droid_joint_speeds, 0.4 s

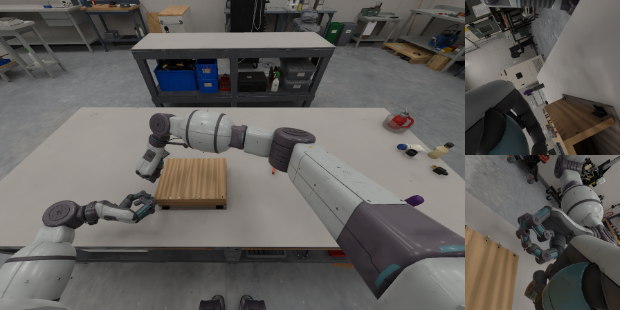R joints 85 0 -85 77 103 -66 -98, 543 355 137, 14 37 -92, -92 39 2, 0, tips 47 80 126, 30 52 79, 8 50 81. L joints -7 33 22 113 115 -78 -166, 453 327 120, 80 -55 -24, 58 82 4, 0, tips 25 -50 133, 28 -67 135, 9 -55 85. Torso joints 508. Base. Head 0 50. Camera 173 0 713, 64 0 -77, 0 -100 0

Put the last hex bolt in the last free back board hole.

[-0.01, -0.11, 0.00, -0.12, -0.01, 0.00, -0.02, 1.00, 0.000, 0.000, 0.000, 0.000, 0.000, 0.000, 0.000, 0.000, 0.000, 0.03, 0.00, -0.06, -0.06, -0.01, 0.02, -0.05, 1.00, 0.000, 0.000, 0.000, 0.000, 0.000, 0.000, 0.000, 0.000, 0.000, -0.001, 0.000, 0.000, 0.000, 0.00, 0.00]
